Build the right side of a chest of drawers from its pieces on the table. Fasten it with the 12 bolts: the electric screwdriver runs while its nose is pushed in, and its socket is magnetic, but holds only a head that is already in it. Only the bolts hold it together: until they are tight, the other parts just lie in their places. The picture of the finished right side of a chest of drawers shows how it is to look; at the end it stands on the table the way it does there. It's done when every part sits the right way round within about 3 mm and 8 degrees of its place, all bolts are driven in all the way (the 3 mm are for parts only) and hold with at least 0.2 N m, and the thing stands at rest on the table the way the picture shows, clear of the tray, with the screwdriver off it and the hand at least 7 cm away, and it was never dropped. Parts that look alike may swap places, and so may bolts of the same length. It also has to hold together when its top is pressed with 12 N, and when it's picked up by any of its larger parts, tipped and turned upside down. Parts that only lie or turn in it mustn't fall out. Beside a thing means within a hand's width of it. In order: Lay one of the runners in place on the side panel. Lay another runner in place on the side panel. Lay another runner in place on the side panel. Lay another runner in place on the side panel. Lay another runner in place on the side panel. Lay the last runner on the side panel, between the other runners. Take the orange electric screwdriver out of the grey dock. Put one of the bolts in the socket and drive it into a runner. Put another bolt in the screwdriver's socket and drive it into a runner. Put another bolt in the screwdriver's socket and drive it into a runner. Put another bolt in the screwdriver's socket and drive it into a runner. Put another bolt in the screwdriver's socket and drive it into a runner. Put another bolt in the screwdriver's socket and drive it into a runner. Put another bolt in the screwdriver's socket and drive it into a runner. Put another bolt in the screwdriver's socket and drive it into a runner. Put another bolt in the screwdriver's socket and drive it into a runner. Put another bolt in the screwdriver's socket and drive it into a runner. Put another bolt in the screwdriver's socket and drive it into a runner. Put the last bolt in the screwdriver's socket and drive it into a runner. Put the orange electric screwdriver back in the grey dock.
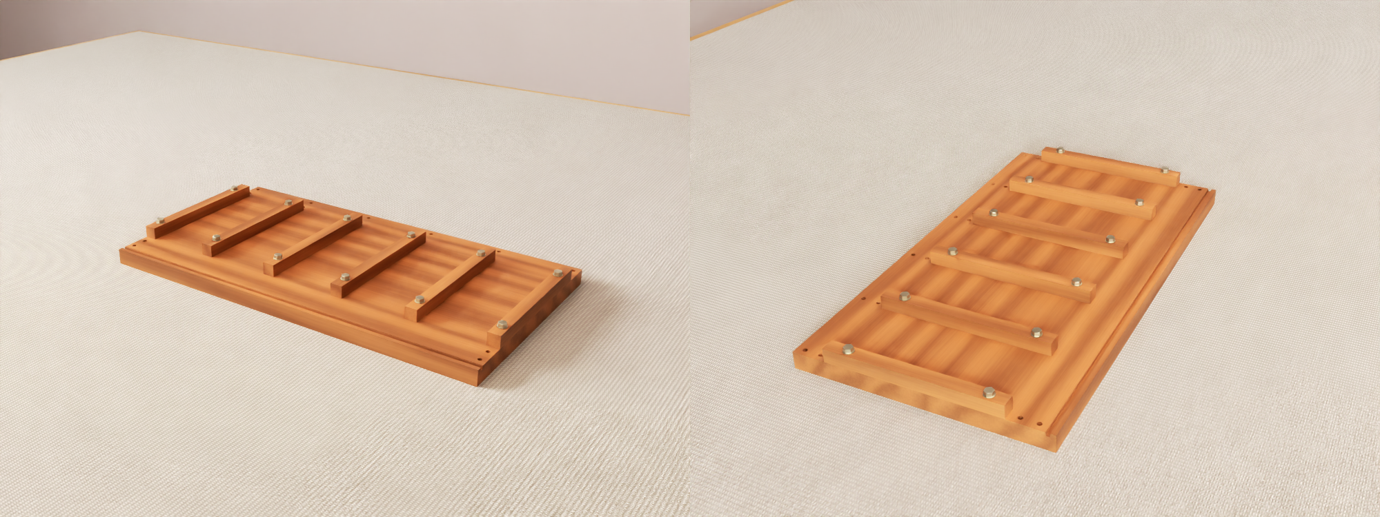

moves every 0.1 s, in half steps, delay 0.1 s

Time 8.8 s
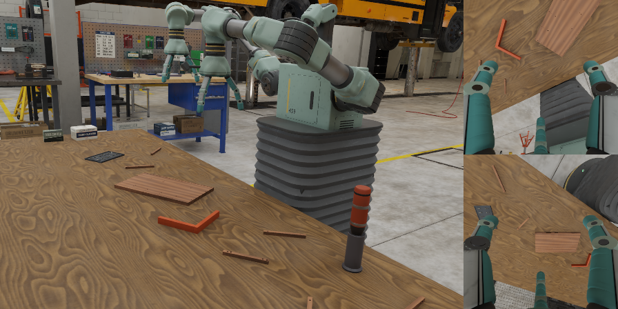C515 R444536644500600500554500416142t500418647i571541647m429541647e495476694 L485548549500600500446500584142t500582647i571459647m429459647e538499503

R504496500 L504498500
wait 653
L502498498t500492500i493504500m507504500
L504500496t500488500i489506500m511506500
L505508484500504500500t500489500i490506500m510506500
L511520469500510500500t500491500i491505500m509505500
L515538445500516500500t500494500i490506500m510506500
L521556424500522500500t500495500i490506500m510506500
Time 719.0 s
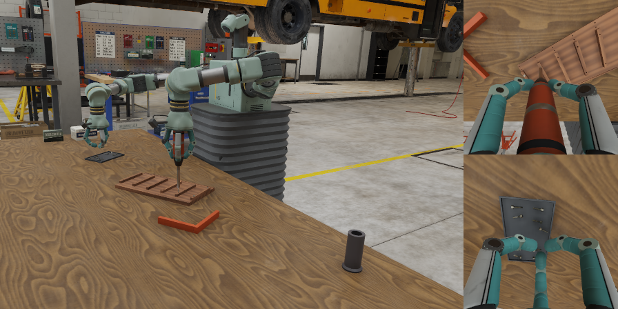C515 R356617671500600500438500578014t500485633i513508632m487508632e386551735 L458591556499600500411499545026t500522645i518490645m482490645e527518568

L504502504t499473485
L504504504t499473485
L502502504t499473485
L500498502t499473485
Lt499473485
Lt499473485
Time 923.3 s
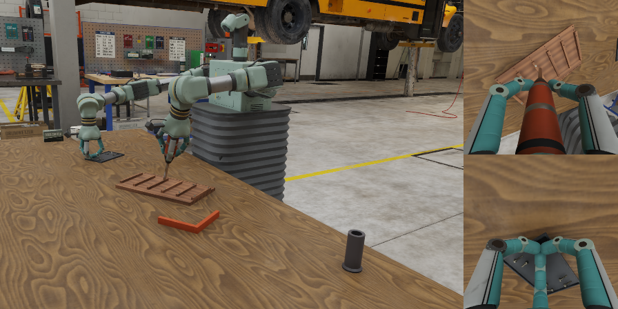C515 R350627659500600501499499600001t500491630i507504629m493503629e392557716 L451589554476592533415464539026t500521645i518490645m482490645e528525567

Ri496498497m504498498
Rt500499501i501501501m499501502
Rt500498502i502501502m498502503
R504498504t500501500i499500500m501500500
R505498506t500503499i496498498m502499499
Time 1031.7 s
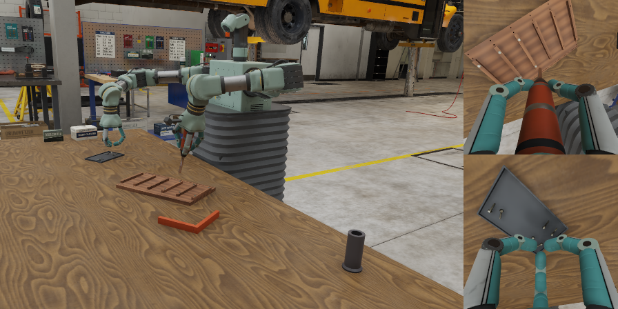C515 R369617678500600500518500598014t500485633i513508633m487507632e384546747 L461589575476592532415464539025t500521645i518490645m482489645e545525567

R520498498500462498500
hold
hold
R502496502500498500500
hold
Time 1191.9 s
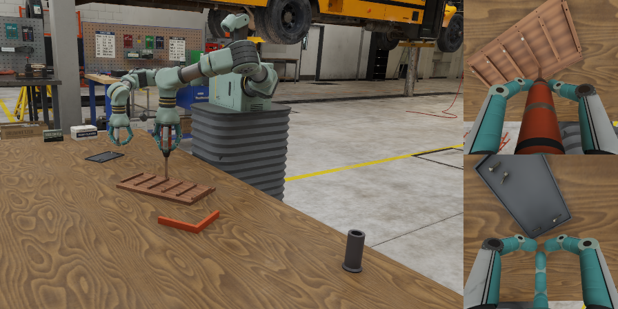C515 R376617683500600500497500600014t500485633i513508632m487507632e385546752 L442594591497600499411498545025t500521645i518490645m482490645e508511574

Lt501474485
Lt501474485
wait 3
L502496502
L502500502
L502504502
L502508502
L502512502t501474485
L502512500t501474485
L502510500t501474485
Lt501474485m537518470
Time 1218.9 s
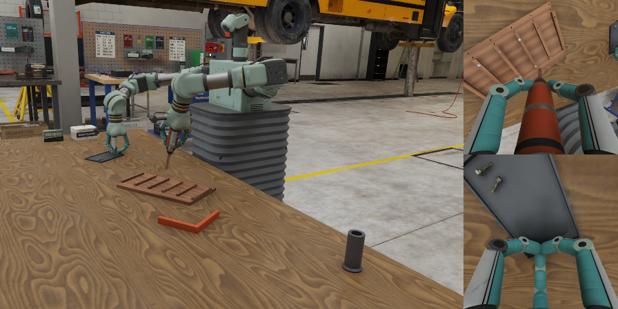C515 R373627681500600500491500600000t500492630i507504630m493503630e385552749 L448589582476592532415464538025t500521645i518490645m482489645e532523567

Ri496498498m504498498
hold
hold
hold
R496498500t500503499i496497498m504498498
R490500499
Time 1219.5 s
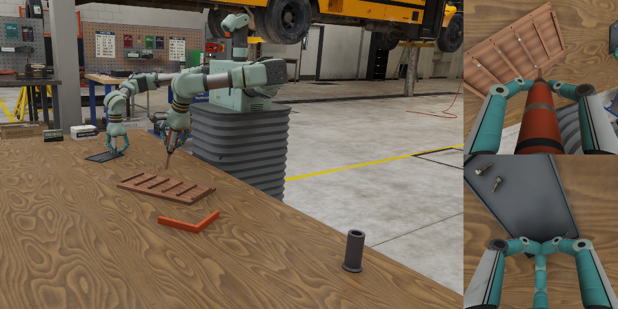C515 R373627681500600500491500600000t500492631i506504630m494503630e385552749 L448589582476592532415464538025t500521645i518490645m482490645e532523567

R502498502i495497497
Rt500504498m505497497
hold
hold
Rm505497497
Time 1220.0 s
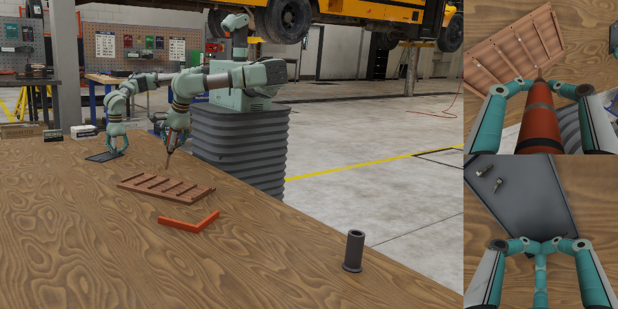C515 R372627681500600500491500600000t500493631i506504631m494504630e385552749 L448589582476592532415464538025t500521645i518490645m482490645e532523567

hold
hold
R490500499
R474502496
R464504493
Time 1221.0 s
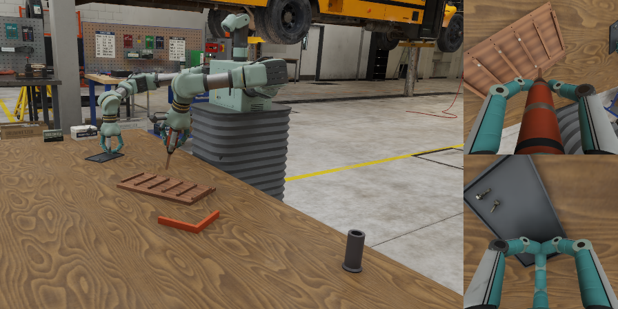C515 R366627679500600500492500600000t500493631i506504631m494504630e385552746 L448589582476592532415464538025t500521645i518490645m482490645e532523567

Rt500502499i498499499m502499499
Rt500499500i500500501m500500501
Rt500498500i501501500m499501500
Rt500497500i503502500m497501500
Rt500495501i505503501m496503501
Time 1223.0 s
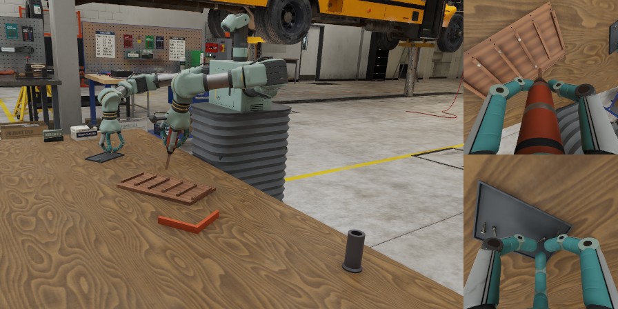C515 R367623677500600500558500582014t500485632i513508632m487507632e385552745 L448589582476592532415464538025t500521645i518490645m482489645e532523567

R512494497500584500500
R508496499500558500500
R506496501500534500500
R502496500
hold
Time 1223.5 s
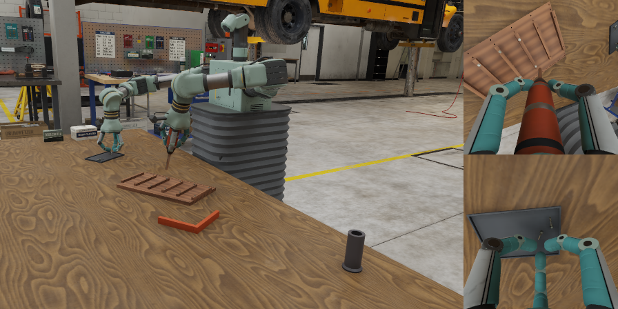C515 R369622676500600500588500548014t500485632i513508632m487507632e386555745 L448589582476592532415464538025t500521645i518490645m482489645e532523567

hold
hold
hold
hold
hold
hold
hold
hold
hold
hold
hold
hold
hold
hold
hold
hold
hold
hold
hold
hold
hold
hold
hold
hold
hold
hold
hold
hold
hold
Lt500474484
hold
hold
hold
hold
hold
hold
hold
hold
hold
hold
hold
hold
hold
hold
hold
hold
hold
hold
hold
Lm538516469
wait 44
R502498502500504500500
R502500502500510500500
R500508502500528500500 Li464520470
R498516504500544500500
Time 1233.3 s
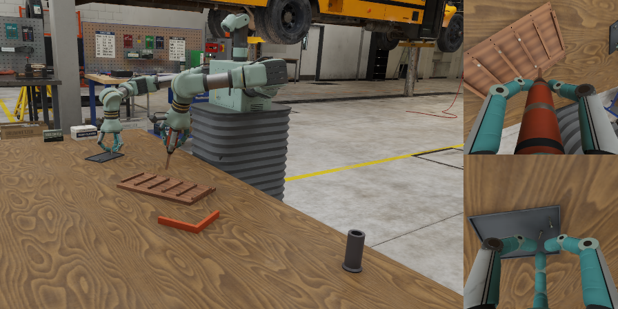C515 R369622676500600500590500545014t500485632i513508632m487507632e386555745 L448589582476592532415464538025t500521645i518490645m482489645e532523567

R496522504500550500500
R498524504500544500500
R498520502500528500500
R500518502500516500500
R500512502
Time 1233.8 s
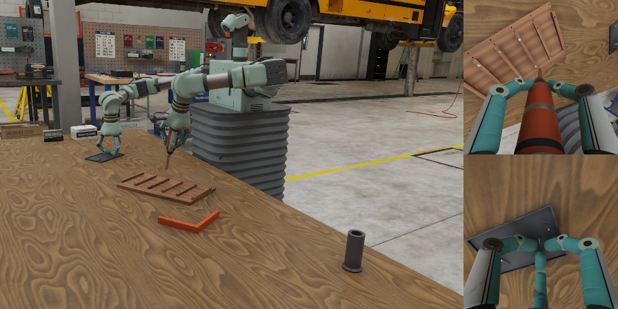C515 R368626676500600500598500520014t500485632i513508632m487507632e386559745 L448589582476592532415464538025t500521645i518490645m482489645e532523567

R502510504
hold
hold
Rt500500501i500500501
Rt500503501i498499501m502499501
Rt500501499i498499499m502499499
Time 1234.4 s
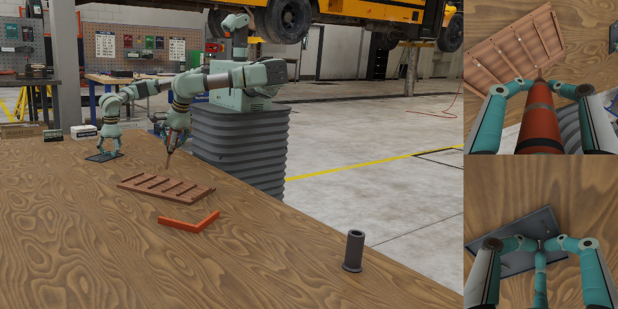C515 R368628676500600500599500515014t500485632i513507632m487507632e387560744 L448589582476592532415464538025t500521645i518490645m482489645e532523567

Rt500503498i495497497m505498497
Rt500505498i493496496m507496496
hold
R502502502t500503499
Rt500502500i497498499m503498499
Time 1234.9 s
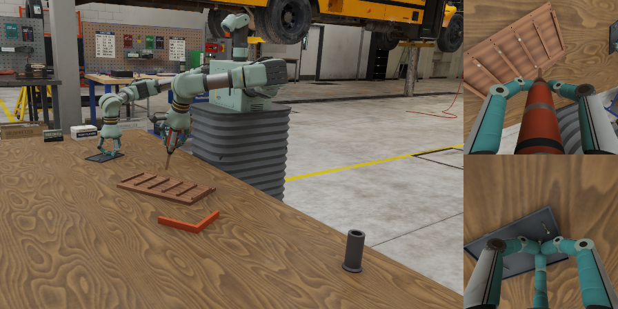C515 R368628676500600500599500515002t500490630i508504629m493504629e387560744 L448589582476592532415464538025t500521645i518490645m482489645e532523567

Rt500500501i499499500m501500501
hold
Rt500501501i498499500
hold
Ri498499499m501499500
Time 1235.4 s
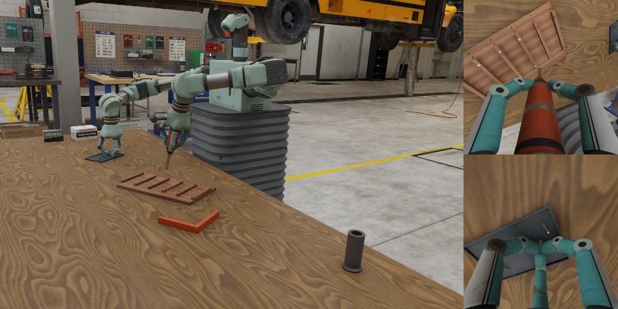C515 R368628676500600500599500515000t500491630i507504630m493504630e387560744 L448589582476592532415464538025t500521645i518490645m482489645e532523567

Rt500501500
Ri497499499
Rm502499500
hold
Rm502499499
Rt500502500i497499498
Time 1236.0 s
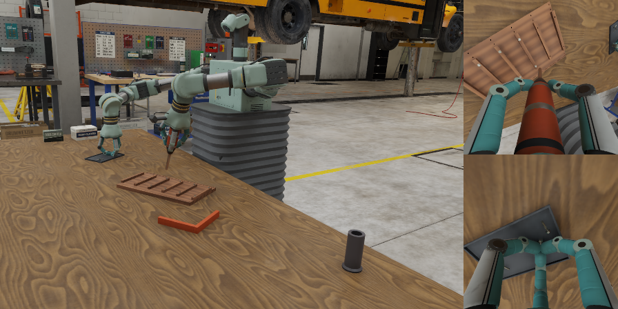C515 R368628676500600500599500515000t500491631i507504631m494504630e387560744 L448589582476592532415464538025t500521645i518490645m482489645e532523567

hold
hold
hold
hold
Ri497498498
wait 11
R502500502
R502496502 L502496500
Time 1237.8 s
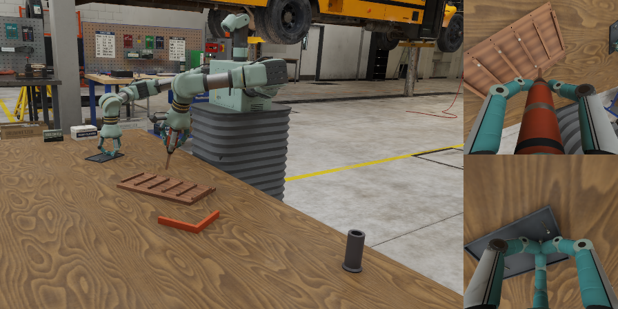C515 R368628676500600500599500515000t500492631i507504631m494504630e387560744 L448589582476592532415464538025t500521645i518490645m482489645e532523567

R504484502
R506468503498494500500i496498498
R508448503496484500500i497498498
R516440501492466497500m503498499 L502494504
R526448500486438495500i497498498 L501492508
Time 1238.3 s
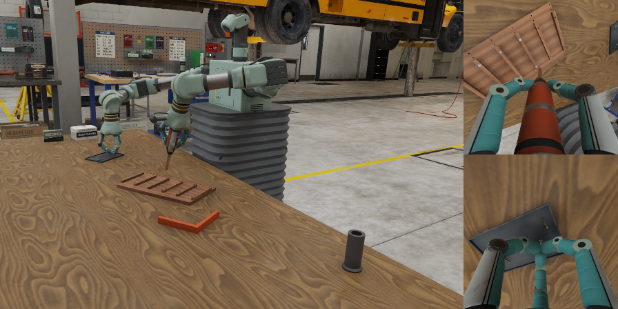C515 R368624676500600499598500519000t500492631i507504631m494504631e386558745 L448589581476592532415464538025t500521645i518490645m482489645e532523567

R538466499478412494500 L496492520502498500500
R546482500472392494500t500502499 L486490541506494501500
R552492501468382497500e504512543 L478490566510490501500
R552496501466378501500 L468488594514484501500
R554496499461378505500 L462486611516482501500
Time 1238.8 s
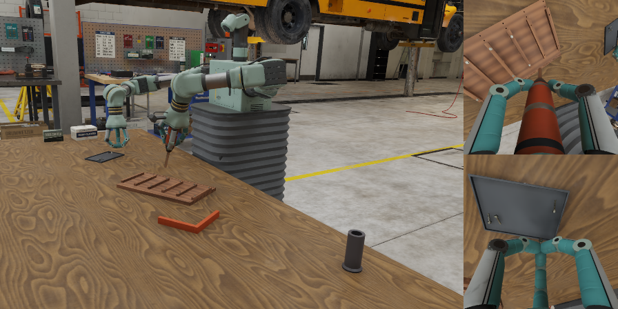C515 R377618675508599487569504573000t500492632i507504632m494504631e386555752 L446588588475590534414463534025t500521645i518490645m482489645e531523567

R552496499459378508500 L459486623520480502500
R554498499457380512500 L457484627520480502500
R554498501452382518500 L457486629522480500500
R554498501450382522500 L455486629522480500500e435500510
R554498499448384526500 L455486629522480500500m538517469
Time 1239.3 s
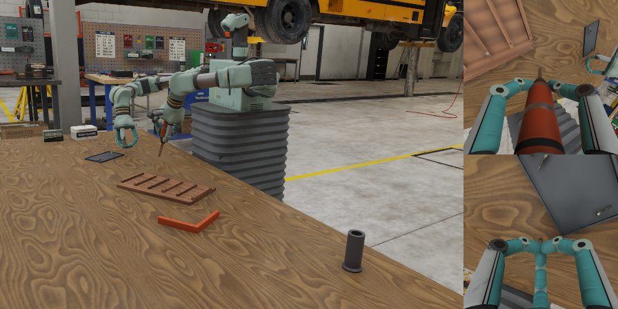C515 R386618675518594472502528596000t500492632i507504632m494504631e387558761 L438587609470586541411460519025t500521645i518490645m482489645e523524567

R554498499445386529500 L457486629522482500500
R554498497443390533500 L457486629522482500500
R554498499441392537500 L459486627522482500500
R554498497438394541500 L459490623522482500500
R552498499438400541500 L460498613520484500500e419504529
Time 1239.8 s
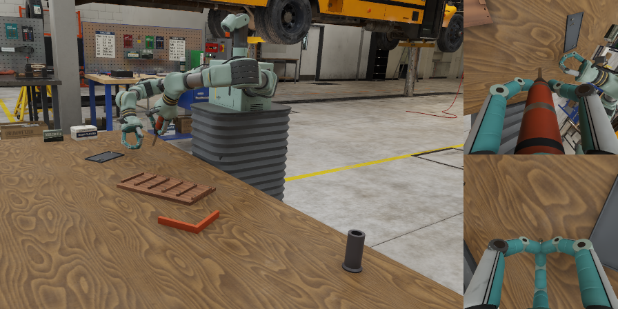C515 R398618674529585455428550548000t500492632i507504632m494504631e390561769 L428584636464579550409459500025t500521645i518490645m482490645e509523570

R548498498442412541500 L463510597516488499500
R540498499451428534500 L467520575
R528498498466450525500 L475530556
R516496497479470516500 L481532538502498500500
R510498499 L488526527
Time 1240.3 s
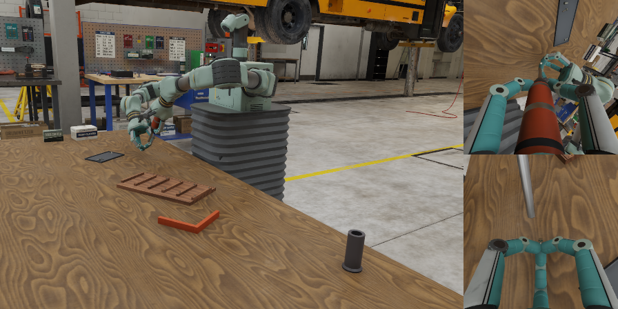C515 R406618673536575445407536488000t500492632i507504632m494504631e392565775 L421588653461575554409460491025t500521645i518490645m482489645e495525576

L492518517i464519470
L497508512
hold
R502496500
hold
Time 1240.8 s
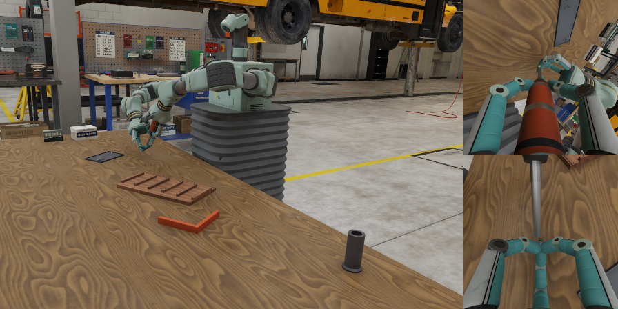C515 R406618673537574444407533483000t500492632i507504632m494504631e393566776 L419591656461575554409460490025t500521645i518490645m482489645e491527578

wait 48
L502498500
L500498500
L498502498
L496502498
L496504498
R502496500 L496504500
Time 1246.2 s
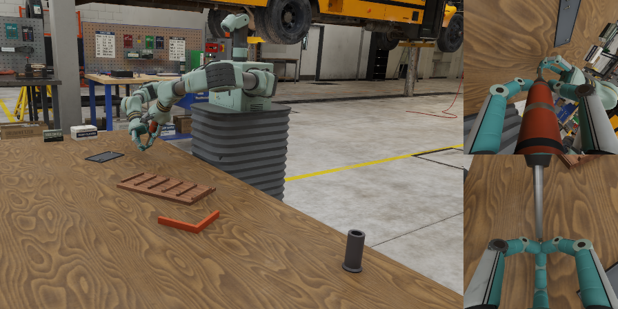C515 R406618673537574444407533483000t500492632i507504632m494504631e393566775 L418592656461575554409459491025t500521645i518490645m482489645e490527578

hold
hold
hold
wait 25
L502498504
L501500506
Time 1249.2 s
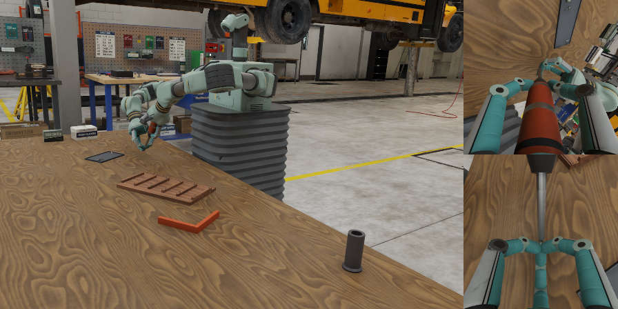C515 R406618673537574444407533483000t500492632i507504632m494504631e393566775 L417593656461575554409459490025t500521645i518490645m482489645e490528578

hold
L502500504
Rt500503499
Ri496498498m504498498
Rt500503498i495497497m505497497 L502498502
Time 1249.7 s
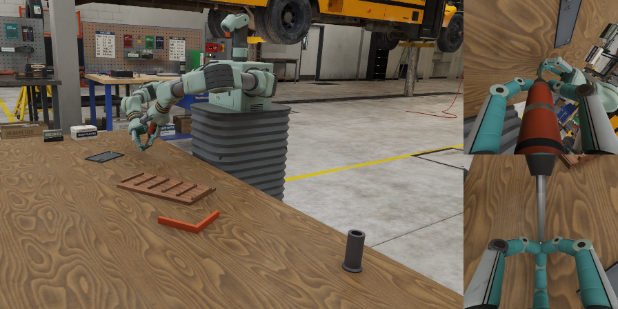C515 R406618673537574444407533484000t500492632i507504632m494504631e393566776 L417593657461575554409460490025t500521645i518490645m482489645e489528578

Rt500504497i494496496
Rt500505497i494496495m507496495 L502496500
L504492498
L506490497
L506490497i463519470
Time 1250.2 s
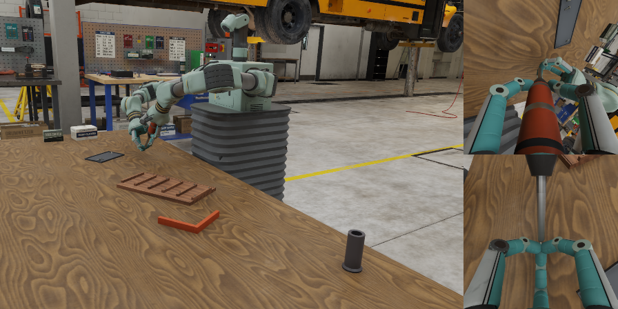C515 R406618673537574444407533483000t500493632i506504632m494504632e393566776 L417593656461575554409460491025t500521645i518490645m482489645e489528578

Rt500503498i496497497m504498498 L506490497
hold
hold
hold
hold
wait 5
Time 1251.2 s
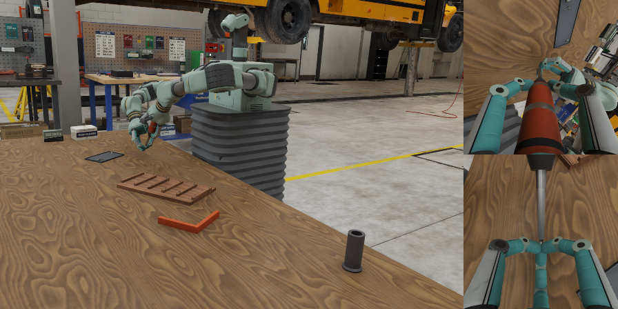C515 R406618673537574444407533483000t500492632i506504632m494504632e393566775 L417592656461575554409459490025t500521645i517490645m482489645e490528578

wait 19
L504494500
L504492498498502500500
L506488499498504502500
L510486503496506504500
L512486505494506503500
L511488507494506503500
hold
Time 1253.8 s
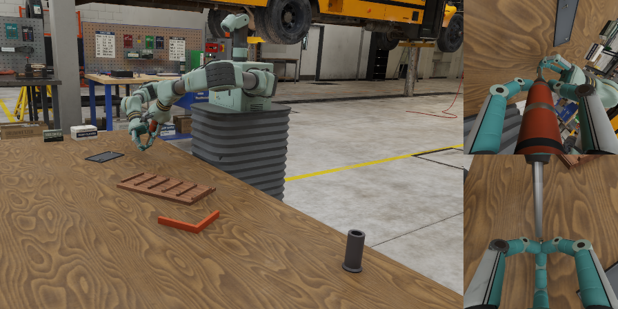C515 R406618673537574444407533483000t500492632i506504632m494504632e393566775 L418591656462575553409458494025t500521645i517490645m482489645e490527578

R502498500
L504496502
hold
R504498500
hold
hold
hold
L504496500
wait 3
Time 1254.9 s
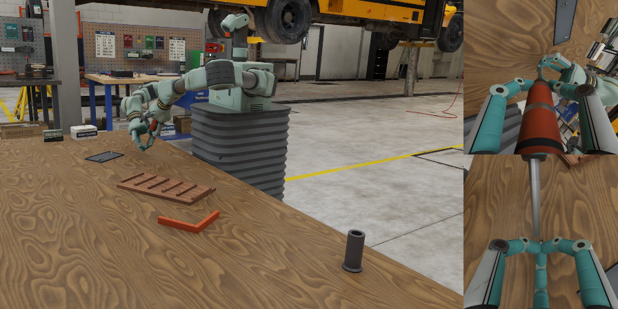C515 R406618673537574444407533483000t500492632i506504632m494504632e393566776 L419591657462576553410457496025t500521645i518490645m482489645e490526578

Li464520470
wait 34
Li463519470
hold
hold
L502498500t501475485
L498502498
L496504498
L494506497
L496506500
L498504500
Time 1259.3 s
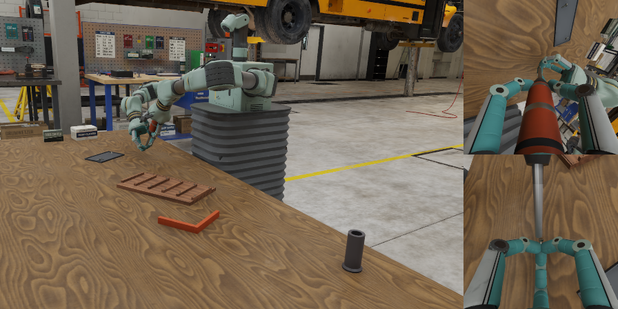C515 R406618673537574444407533483000t500492632i506504632m494504632e393566776 L418591656462576553410457496025t500521645i517490645m482489645e489527578

R502496500
L502498500
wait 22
Lm537517470
hold
hold
hold
hold
hold
L500498504
L499500506
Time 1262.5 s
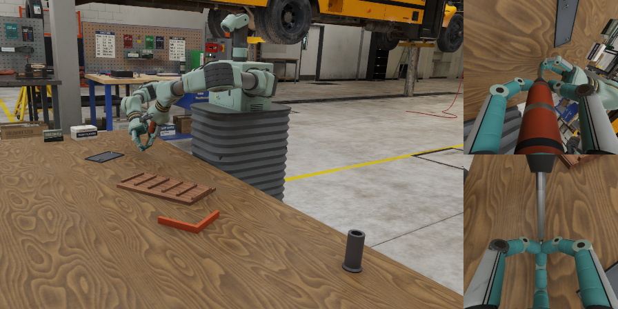C515 R406618673537574444407533483000t500492632i506504632m494504632e393566776 L417593656462576553410457496025t500521645i517490645m482490645e489527579

L499502506
Li464520470
L502500502
hold
hold
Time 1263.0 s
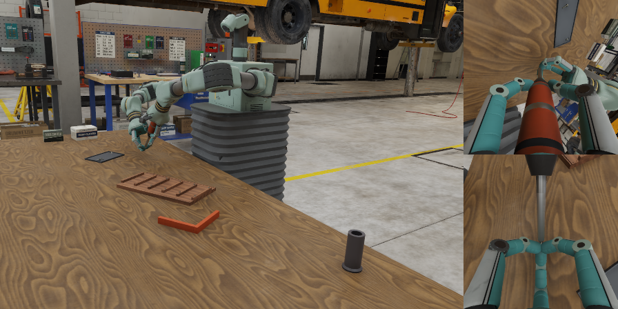C515 R406618673537574444407533484000t500492632i506504632m494504632e393566776 L417593657462576553410457496025t500521645i517490645m482490645e488528579

L502496500
L504494498
L506492499
L506490497
L506490497
Le500492500
hold
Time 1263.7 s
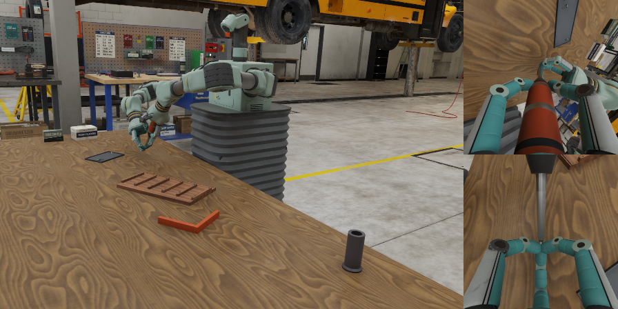C515 R406618673537574444407533483000t500492632i507504632m494504632e393566776 L417593656462576553410457496025t500521645i518490645m482490645e489527579

hold
hold
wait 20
L504494498
L506494499495506506500
L508492499491516511500
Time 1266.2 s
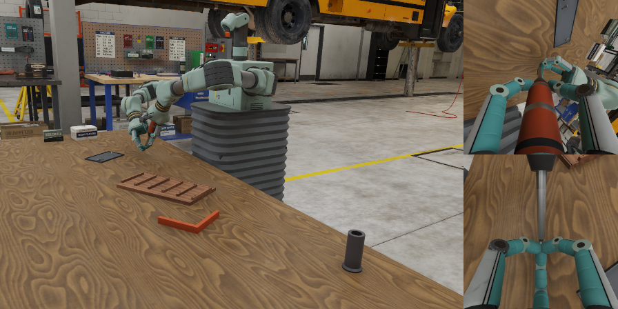C515 R406618673537574444407533483000t500492632i507504632m494504632e393565775 L417592656462576553410457496025t500521645i518490645m482490645e489526579

L512492501486528521500
L514490503479542528500
L514492505479542530500
L510494503484534525500
R502498500 L508496503491522515500
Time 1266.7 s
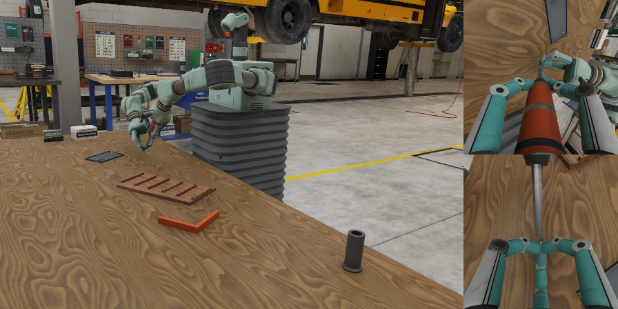C515 R406618673537574444407533483000t500492632i507504632m494504632e393565775 L418592656462576553415448513025t500521645i518490645m482490645e490525578

hold
L504496500498504502500
hold
hold
hold
hold
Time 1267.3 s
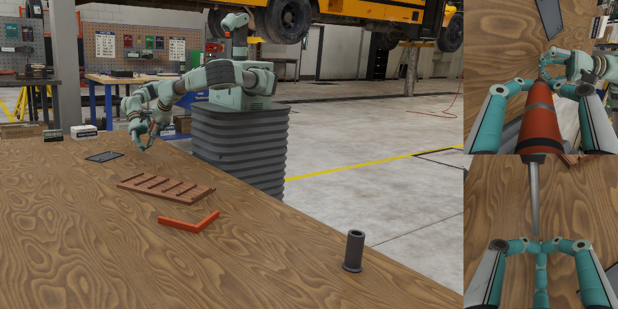C515 R406618673537574444407533483000t500492632i507504632m494504632e393565775 L419592656462576553422443526025t500521645i517490645m482490645e490525578

hold
hold
Li463519470
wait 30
Li464520470
hold
hold
hold
hold
L502496500
L498498500
L494500499
L492502499
L492502499
R502496500 L496502500
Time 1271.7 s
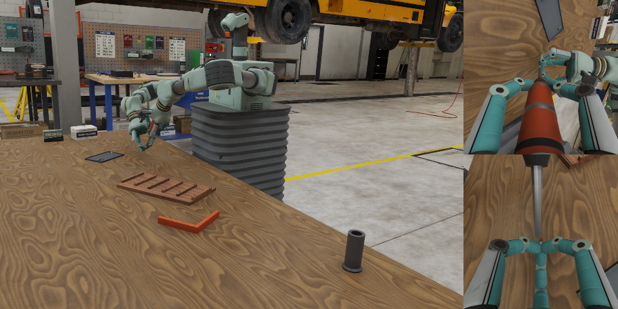C515 R406618673537574444407533483000t500492632i507504632m494504632e393565775 L418592656462576553422443526025t500521645i518490645m482490645e489526579

L498500502
L502498502
hold
hold
hold
hold
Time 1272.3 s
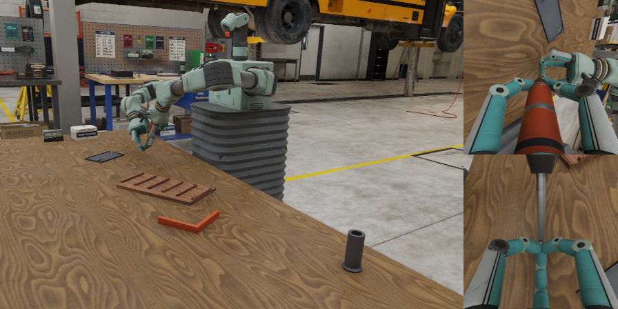C515 R406618673537574444407533483000t500492632i507504632m494504632e393565775 L417593656462576553422443526025t500521645i518490645m482490645e488527579

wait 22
L502498502
L500502504
hold
hold
R504496500 L502498504
L502498504500502502500
L502498504495510508500
